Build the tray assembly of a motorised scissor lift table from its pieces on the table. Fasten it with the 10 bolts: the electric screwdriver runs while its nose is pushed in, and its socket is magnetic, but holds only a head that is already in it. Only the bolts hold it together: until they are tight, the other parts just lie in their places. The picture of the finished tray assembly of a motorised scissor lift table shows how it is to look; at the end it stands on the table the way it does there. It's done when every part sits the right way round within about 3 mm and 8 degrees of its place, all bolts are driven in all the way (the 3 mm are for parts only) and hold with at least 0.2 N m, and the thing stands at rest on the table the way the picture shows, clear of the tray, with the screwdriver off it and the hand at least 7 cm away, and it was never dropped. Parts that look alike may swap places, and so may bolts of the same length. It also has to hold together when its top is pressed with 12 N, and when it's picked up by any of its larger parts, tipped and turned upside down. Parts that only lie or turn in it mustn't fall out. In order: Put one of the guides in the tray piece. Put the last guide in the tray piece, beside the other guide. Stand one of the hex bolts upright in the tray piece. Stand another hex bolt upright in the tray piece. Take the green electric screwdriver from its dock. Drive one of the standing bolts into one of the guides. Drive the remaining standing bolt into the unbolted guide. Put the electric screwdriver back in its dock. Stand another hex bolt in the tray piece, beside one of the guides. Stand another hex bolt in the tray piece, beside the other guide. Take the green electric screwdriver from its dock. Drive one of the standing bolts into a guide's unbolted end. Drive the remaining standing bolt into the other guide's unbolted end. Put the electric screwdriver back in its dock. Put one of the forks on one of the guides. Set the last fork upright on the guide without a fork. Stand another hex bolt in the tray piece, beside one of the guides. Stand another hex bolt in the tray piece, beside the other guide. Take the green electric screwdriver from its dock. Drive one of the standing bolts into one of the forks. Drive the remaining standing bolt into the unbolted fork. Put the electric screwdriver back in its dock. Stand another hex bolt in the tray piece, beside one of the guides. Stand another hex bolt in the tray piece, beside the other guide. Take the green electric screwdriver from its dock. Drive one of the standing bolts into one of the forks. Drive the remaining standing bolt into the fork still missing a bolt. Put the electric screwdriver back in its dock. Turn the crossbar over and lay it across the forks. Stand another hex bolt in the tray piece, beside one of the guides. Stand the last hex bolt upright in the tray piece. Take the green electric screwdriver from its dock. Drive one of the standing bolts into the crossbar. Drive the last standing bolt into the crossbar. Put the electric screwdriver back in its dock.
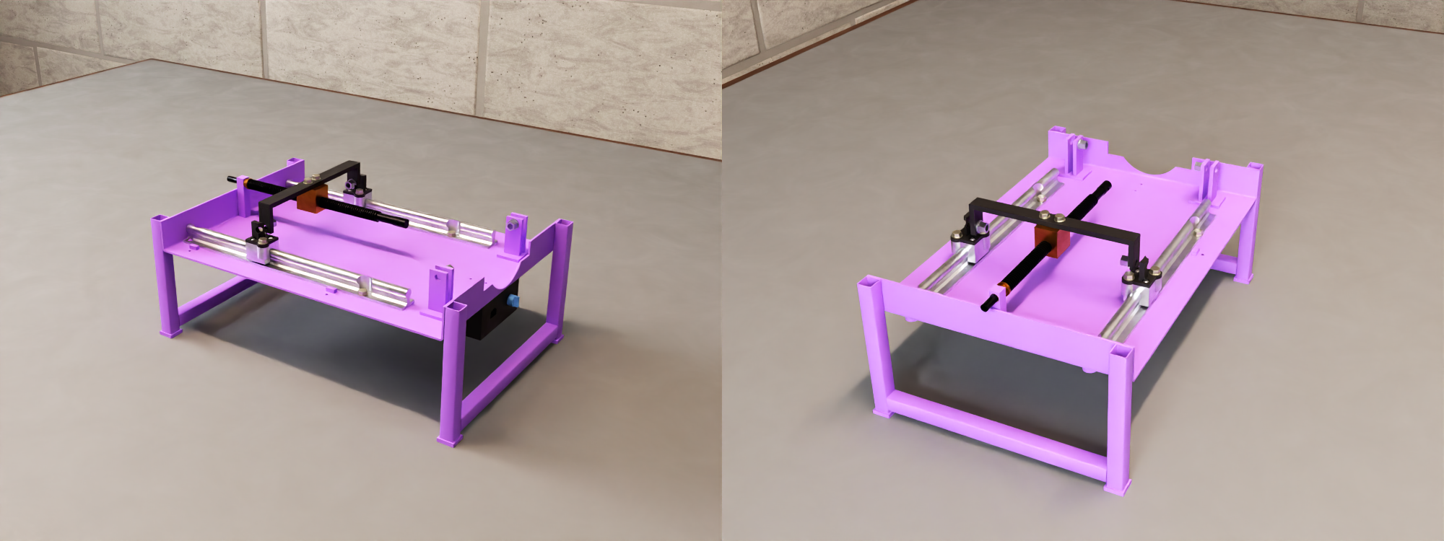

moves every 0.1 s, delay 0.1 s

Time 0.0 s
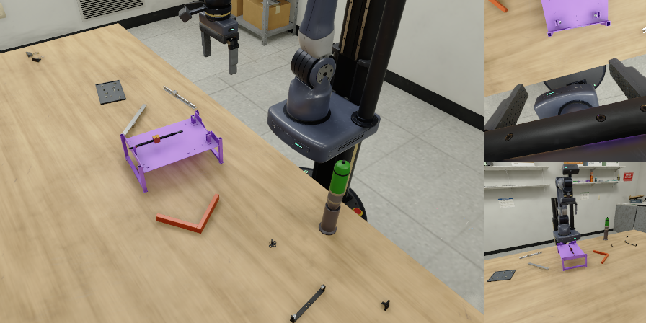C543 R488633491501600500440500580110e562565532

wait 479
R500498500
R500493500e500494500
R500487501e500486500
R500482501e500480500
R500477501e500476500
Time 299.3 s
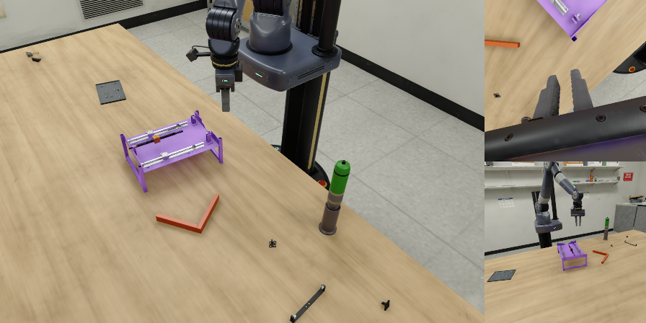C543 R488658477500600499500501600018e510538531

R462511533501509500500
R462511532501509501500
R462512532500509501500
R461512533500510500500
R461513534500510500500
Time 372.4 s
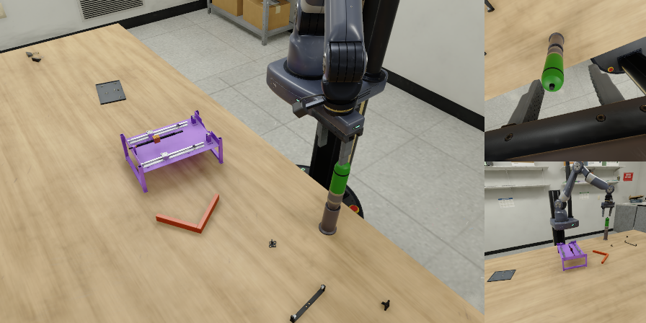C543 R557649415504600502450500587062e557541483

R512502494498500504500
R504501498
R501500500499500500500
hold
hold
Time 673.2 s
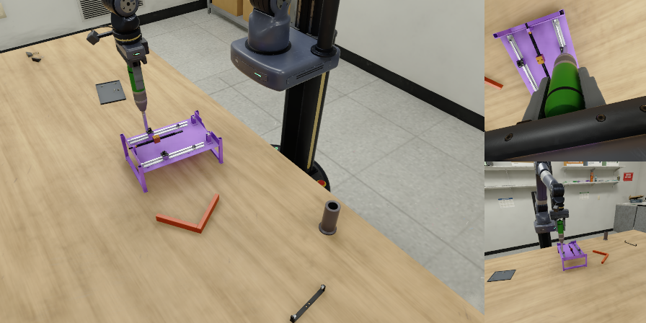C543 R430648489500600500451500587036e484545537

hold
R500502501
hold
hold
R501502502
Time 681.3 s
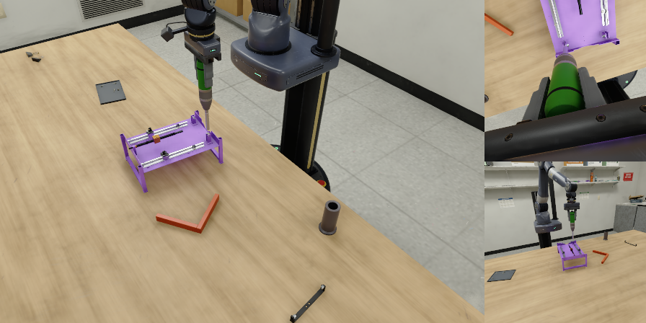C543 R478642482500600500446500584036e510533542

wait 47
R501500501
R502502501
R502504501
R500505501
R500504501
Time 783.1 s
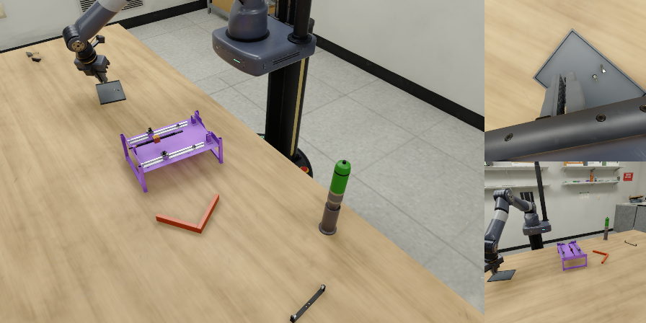C543 R373702585510592537599495484006e426588577

R528487473496484495500
R529487472496484495500
R529488472496483494500
R529489472496483494500
R530490473495484495500
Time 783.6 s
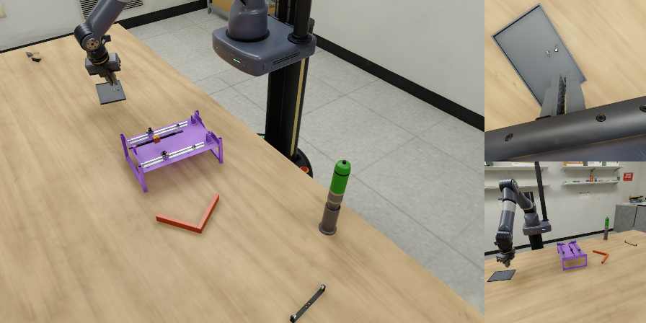C543 R388696569508594534598486517006e434575568

R530491472495484495500
R530492472496483495500
R530493473496483495500
R530493474496484495500
R529493474496484494500
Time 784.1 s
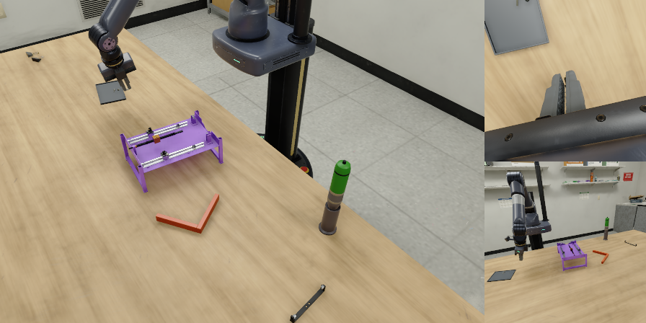C543 R404691553507596528585480548006e444566560

R529494473496483494500
R530494472496483495500
R531494472496483495500
R529494472495483495500
R528495472495484494500
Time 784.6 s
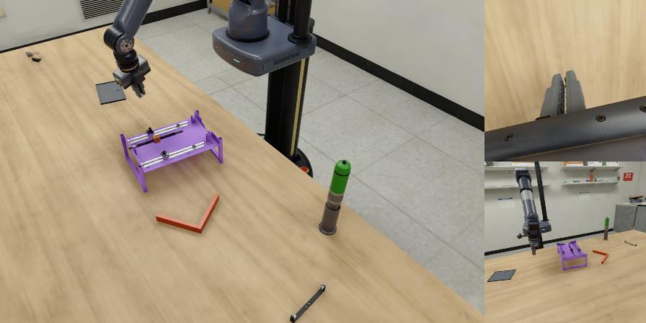C543 R420688538508597524563477574006e454561553

R529494472496484494500
R530493472496483495500
R530493473496483495500
R530493473496484495500
R529494473495484494500
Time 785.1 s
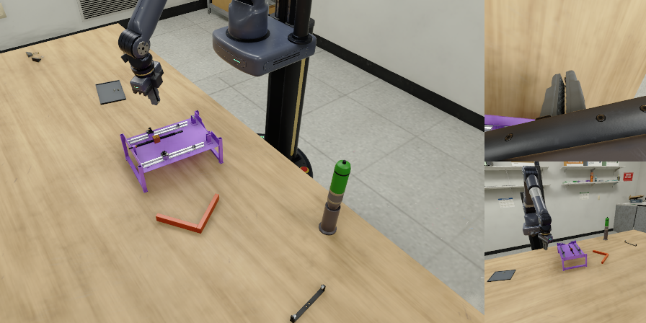C543 R436685522510598519534478592006e463558546

R529494474495483494500
R529495473496483495500
R530496472496483495500
R531497473496483495500
R530497473495483494500
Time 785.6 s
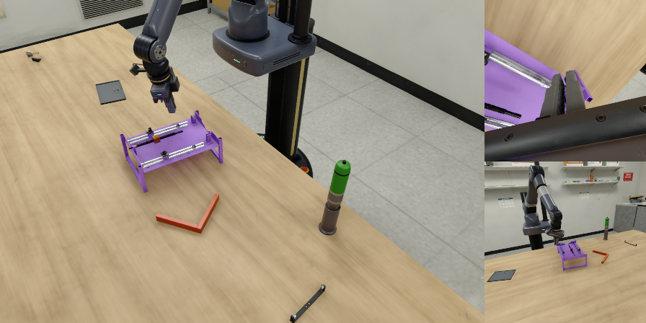C543 R452683506514598516501484599006e472558539

R530498473495483494500
R530499473496484495500
R530499473496484495500
R529500473496483495500
R528500475496484495500
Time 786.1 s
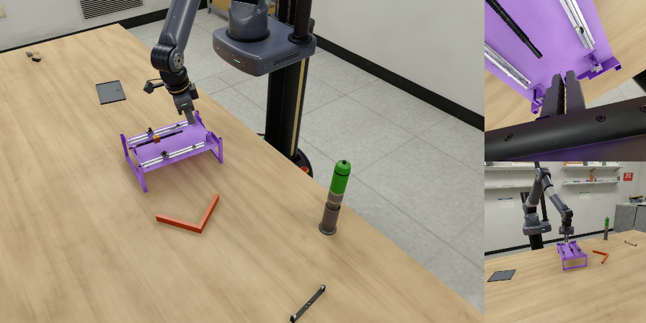C543 R468682490519597514468493594006e481562532

R524500479496487495500
R516499487497491497500
R508499493498495498500
hold
R501499500500500500500
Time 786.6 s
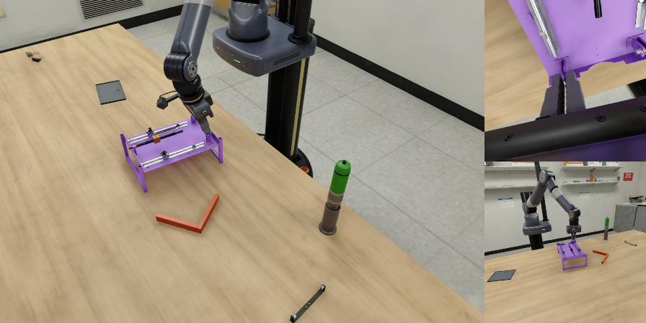C543 R477683481523597513451500587006e484564528

R500499501
hold
hold
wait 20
R500500502
R500501502
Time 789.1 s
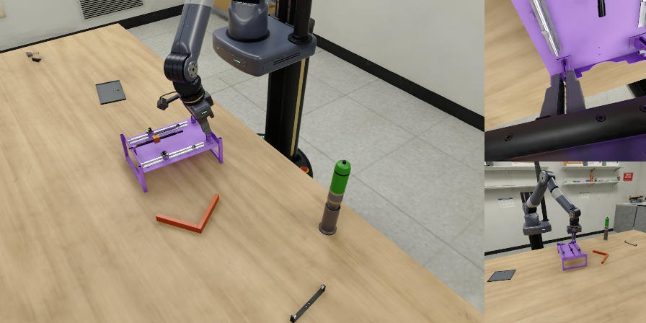C543 R478683481523597513451500587006e484564528

R499502501
R499503501
R499504502
R499504502
R500502501
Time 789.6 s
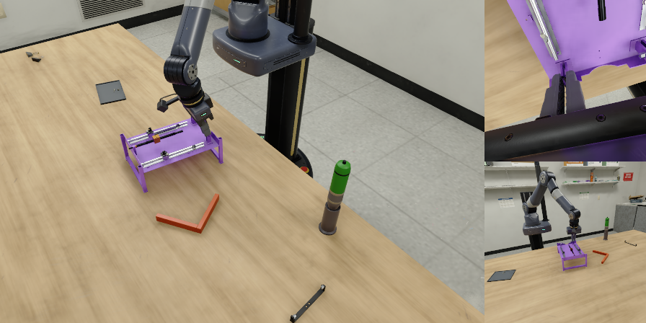C543 R477685481523597513451500587006e484566528

R500501500500500500514
R500500501500500500506
hold
hold
hold
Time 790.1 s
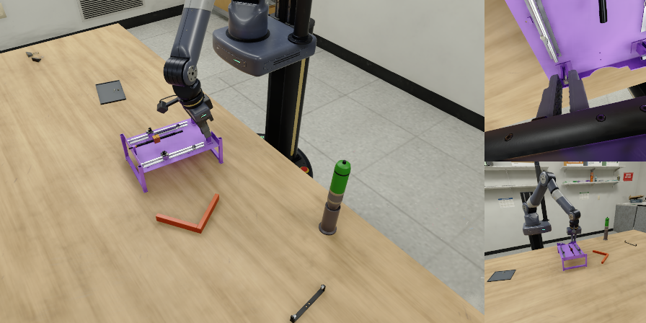C543 R477685481523597513451500587012e483566527

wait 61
R501498501
R500496501
R499493501
R499490501
R499489501
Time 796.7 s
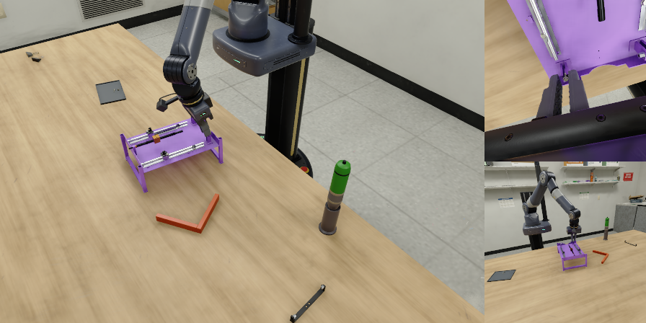C543 R477683481523597513451500587012e484565528

R499490501
R499493501
R500496501
R500498501
hold
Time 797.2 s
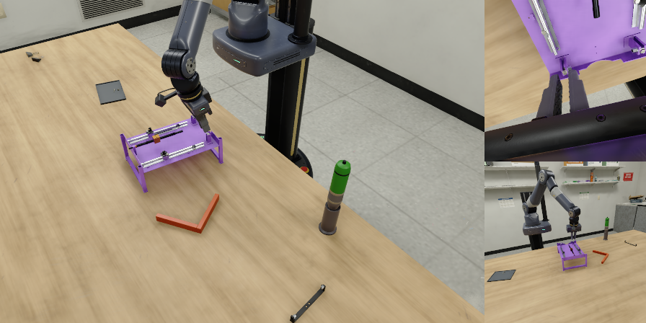C543 R476680481523597513451500587012e484563529

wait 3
B500507500
B500519500
B500532500
B500543499
B500552499
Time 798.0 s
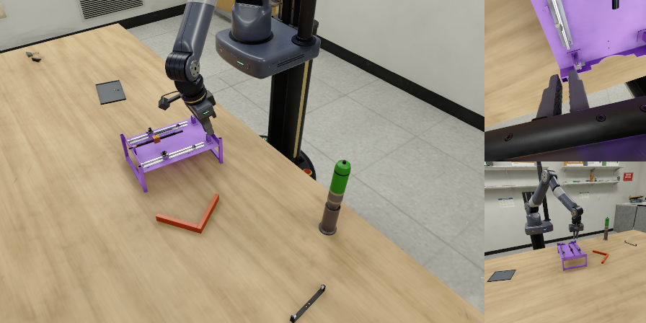C543 R482680473523597513451500587012e492563519

B501558499
B501561500
B500561500
B500558499
B500552499
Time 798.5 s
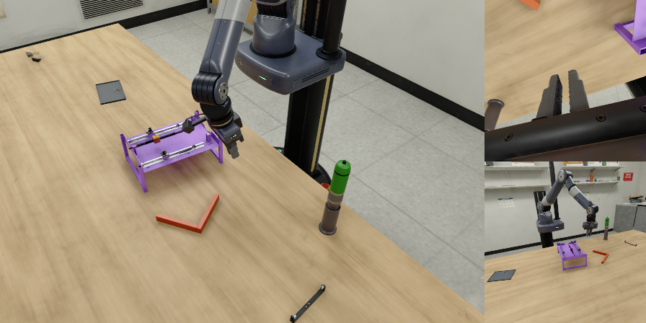C543 R501680447523597513451500587012e511563493

B500543500
B500532500
B501520500
hold
hold
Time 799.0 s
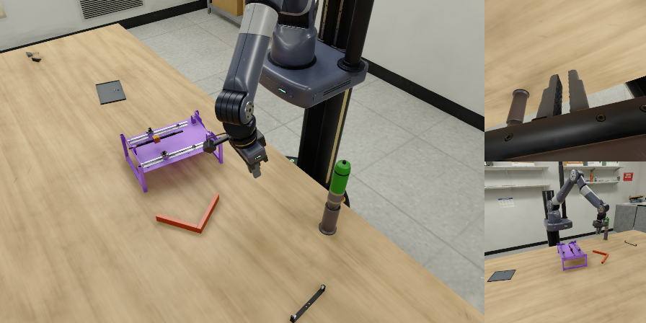C543 R512680432523597513451500587012e520563481

hold
hold
hold
hold
hold
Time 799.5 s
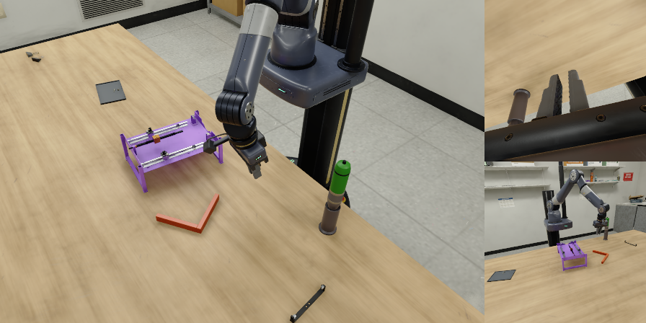C543 R512680433523597513451500587012e520563481

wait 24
R501497501
R504494499
R508488497499500501540
R514479496499500502540
R520472494498500503540
R526467492498500504540
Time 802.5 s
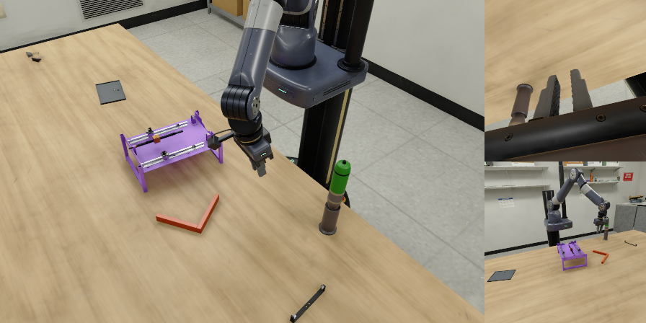C543 R516673431521597512451500587026e525557484

R530466491498500504500
R534467489497500504500
R536471488497500504500
R538474487497500505500
R540477487497500505500
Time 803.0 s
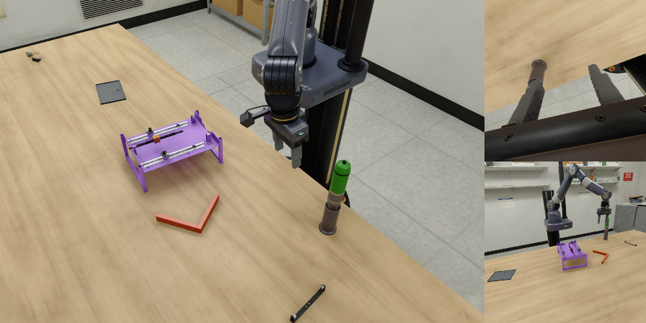C543 R534656424512599507451500587062e538549489

R541479486497499505500
R541486486497499505500
R540495486497500505500
R533501489497500504500
R520503493498500502500
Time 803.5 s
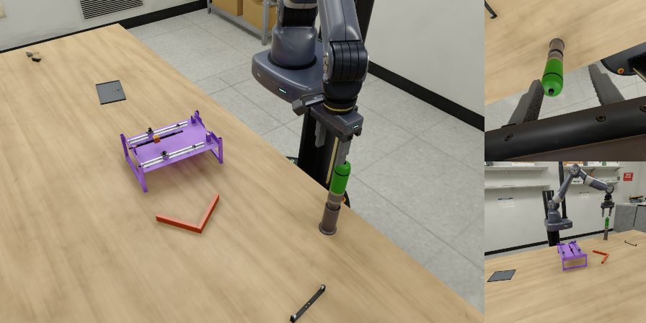C543 R557649415502600502451499587062e551550488

R509502496499500501500
hold
hold
hold
hold
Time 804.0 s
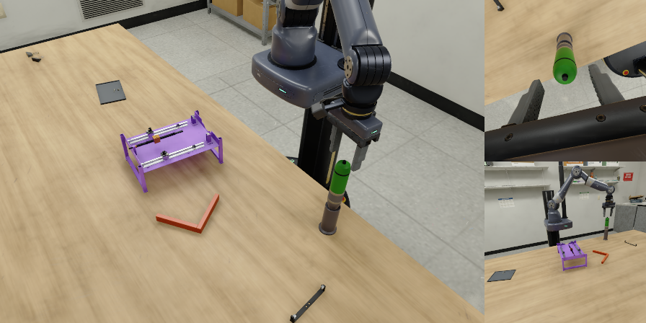C543 R560650414500600500451500587062e552550487

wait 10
R499501501
R499503501
R500510501
R500518501
R501525500
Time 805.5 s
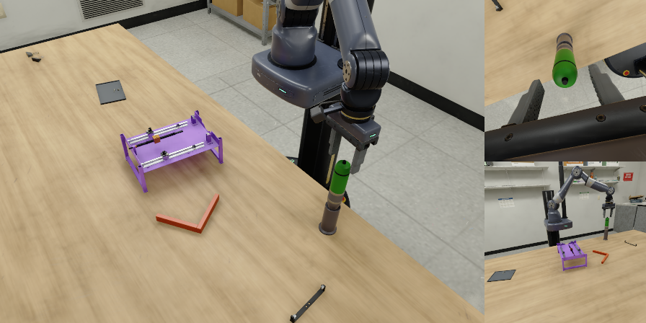C543 R560655414500600501451500587062e553552486

R501530500
R501531501
R500527501
R500519501
R500511501
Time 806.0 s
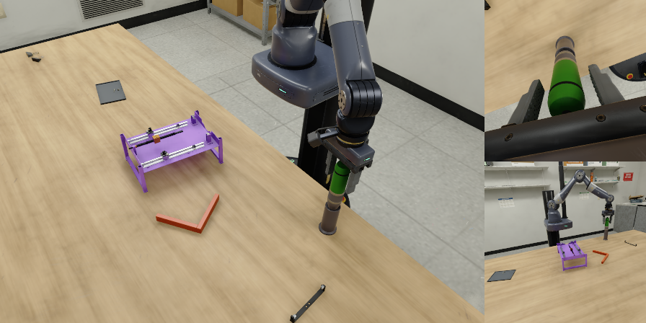C543 R561670413500600501451500587062e553559480

R500504501
R499501501
R499500501499500500460
R500499501499500500460
R500499501500500500460
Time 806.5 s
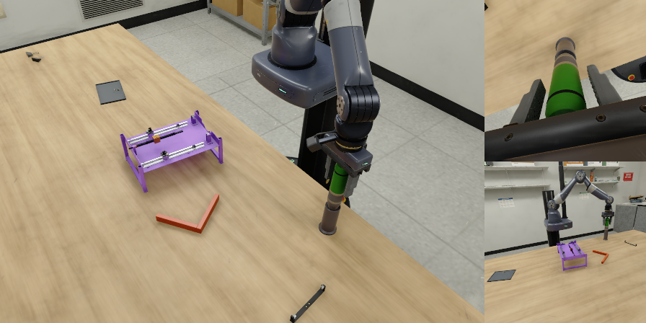C543 R561671413500600500451500587049e553559479

R500499501500500500460
R500499501500500500460
hold
hold
hold
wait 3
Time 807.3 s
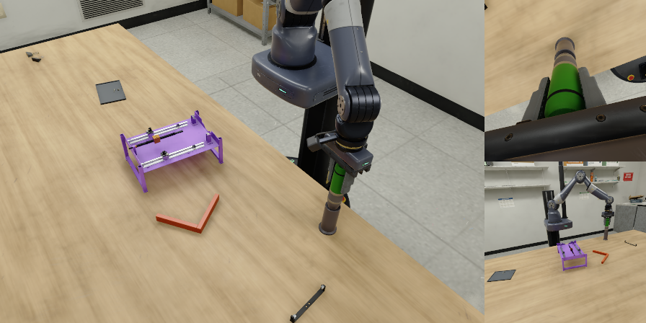C543 R561671413500600501451499587037e554560479

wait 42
R500497500
R499494500
R500485501
R500472501
R501461501
R500457500
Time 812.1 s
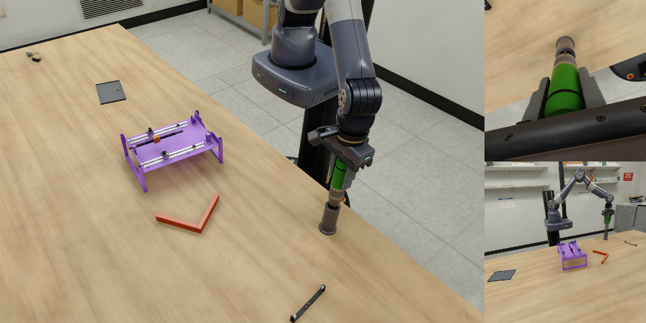C543 R561663413500600500451500587037e553555483

R499457501
R497459503
R491468508
R483481515
R475492523
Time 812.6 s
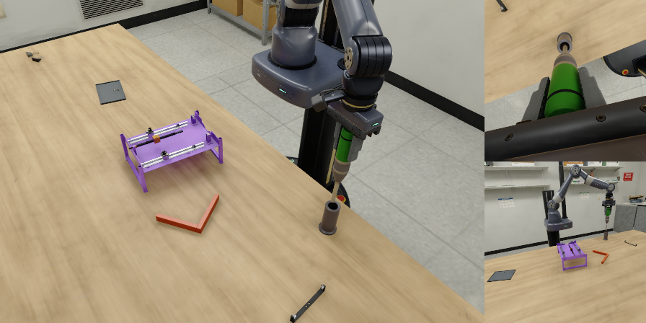C543 R558644415500600500451500587037e551546492

R468497529
R464498534
R463498535
R463498536
R464498537
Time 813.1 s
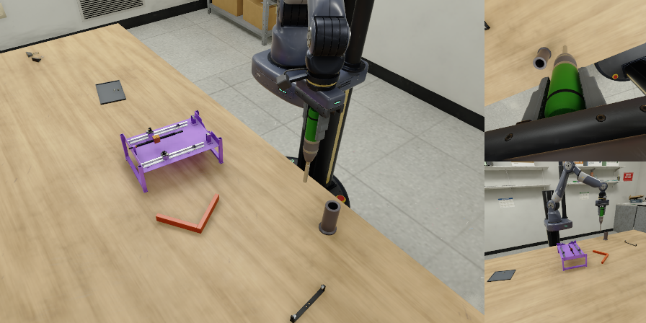C543 R540643432501600500451501587037e542537505

R464497537
R462497535
R460498536
R460498536
R461498536
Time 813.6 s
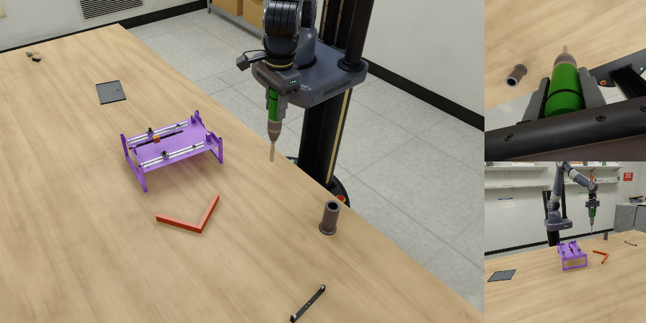C543 R519643452501600500451501587037e536531518

R462498536
R463498536
R463497536
R463496536
R462496536501500500500
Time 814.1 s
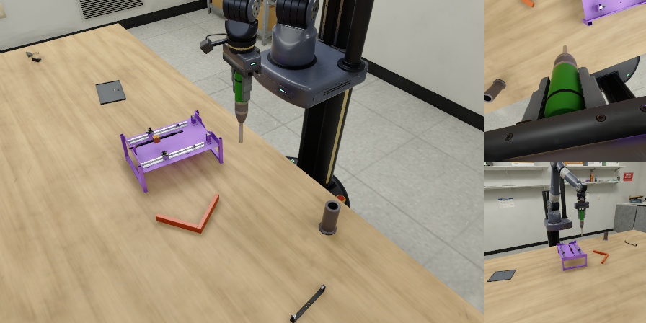C543 R499642472501600500451501587037e531529528

R462497536
R462497535
R463497535
R463496536
R464496534
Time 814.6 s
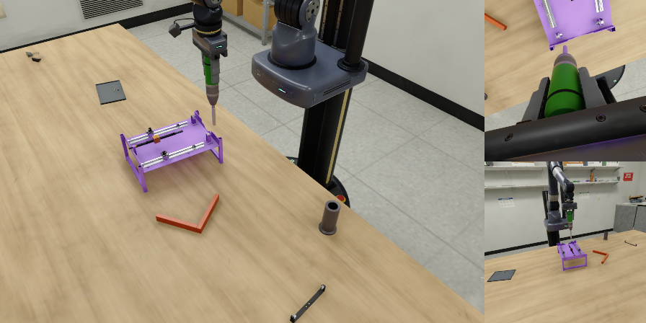C543 R478641491501600500451501587037e526528534

R465497532
R472498526
R482499517
R491499508
R497498503500500500500
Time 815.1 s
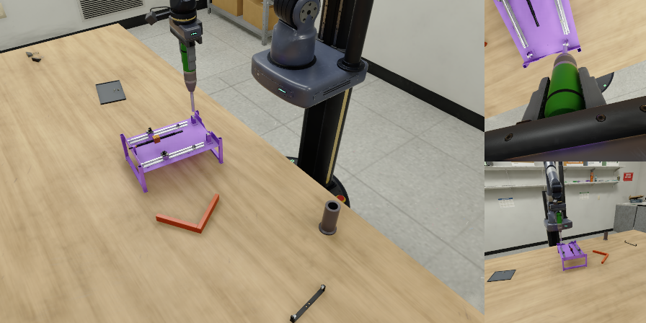C543 R464641505501600500451500587037e521529537

hold
R500498500
hold
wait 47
R501500501
R502503501
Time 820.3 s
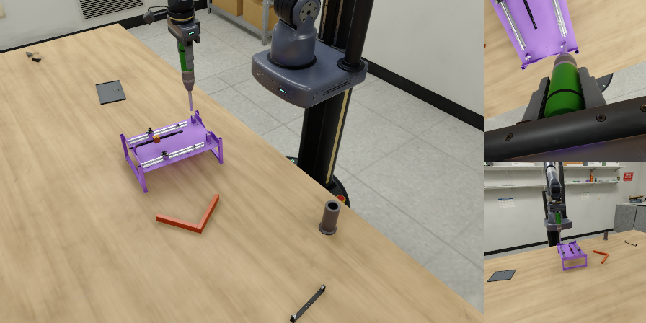C543 R464641505501600500451500587037e521529537

R502505501
R502505501
R502505501
R501504501
R501504501
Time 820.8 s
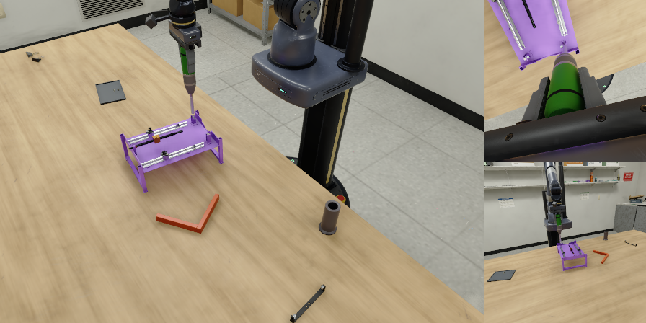C543 R465645505501600500451500587037e519530536

R501503500
R501502500
R501504500
R500504501
R500502501
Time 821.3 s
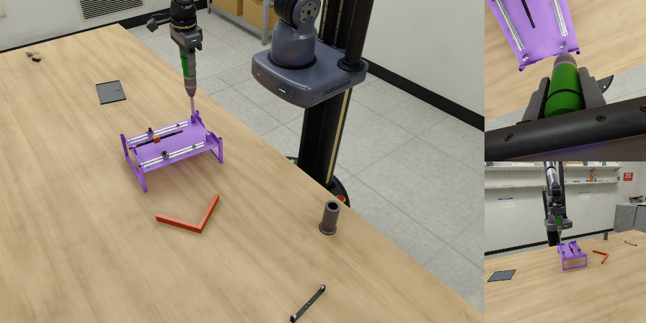C543 R465647505501600500451500587037e518530535

hold
hold
hold
R500502500
hold
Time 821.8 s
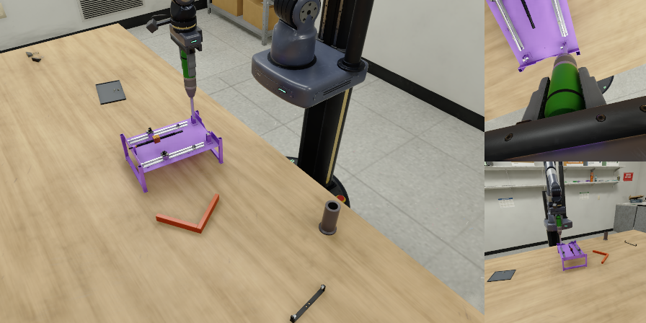C543 R465647505501600500451500587037e518530535

R501501500
R501501501
R501502502
hold
R500502502
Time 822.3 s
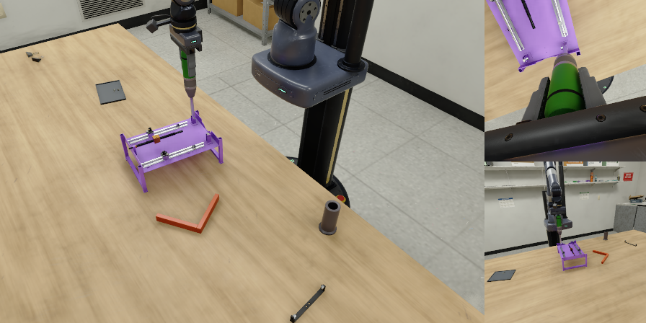C543 R465647505501600500451500587037e518530535

R500500501
R500498500
R501493500
R501488500
R501483500
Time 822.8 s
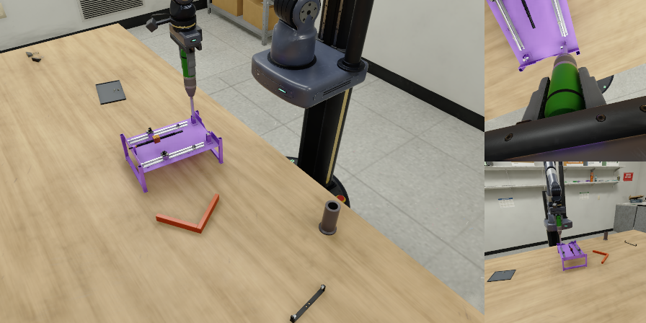C543 R465645505501600500451500587037e520530536

R501481500
R500485501
R500493501
hold
hold
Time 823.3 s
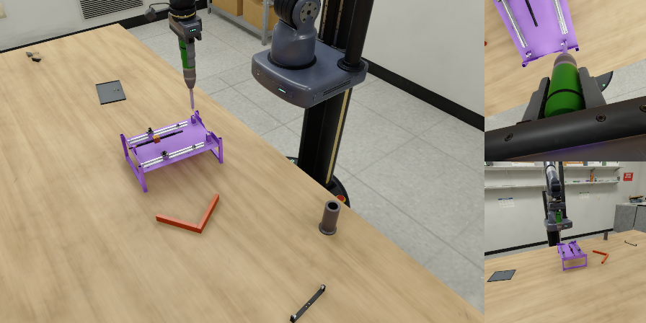C543 R465639505501600500451500587037e523529538

hold
hold
hold
hold
hold
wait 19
